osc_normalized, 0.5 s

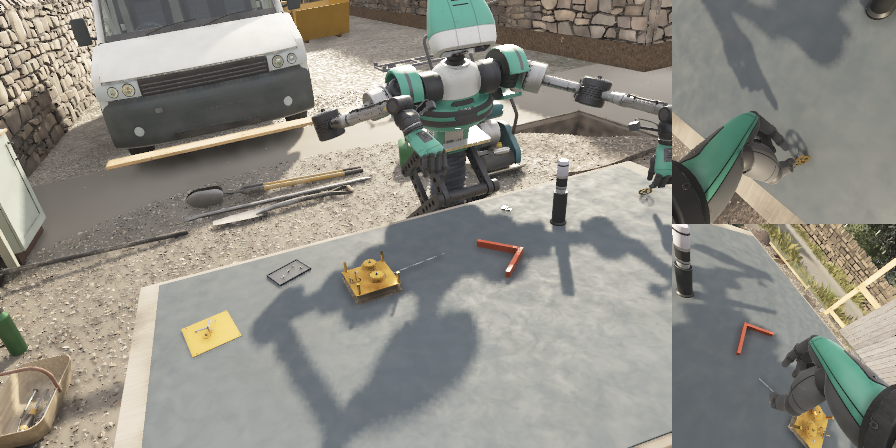R 500 -301 991, 0 0 -100, 94 34 0, 28, tips 15 17 124, 15 76 125, 6 43 74, -10 40 66, -21 39 60. L 577 394 828, -49 21 -85, -75 39 53, 5, tips 15 -32 124, 15 -61 126, 7 -43 75, -10 -40 66, -21 -39 60. Base. Camera 1676 -831 1563, -86 17 -47, 26 96 -14

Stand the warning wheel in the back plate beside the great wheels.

[0.000, 0.000, 0.000, 0.000, 0.000, 0.000, 0.42, 0.000, 0.000, 0.000, 0.000, 0.000, 0.000, 0.000, 0.000, 0.000, 0.000, 0.000, 0.000, 0.000, 0.000, 0.000, -0.030, 0.019, -0.067, 0.000, 0.000, 0.000, 0.89, 0.000, 0.000, 0.000, 0.000, 0.000, 0.000, 0.000, 0.000, 0.000, 0.000, 0.000, 0.000, 0.000, 0.000, 0.000, 0.000, 0.000, 0.000]
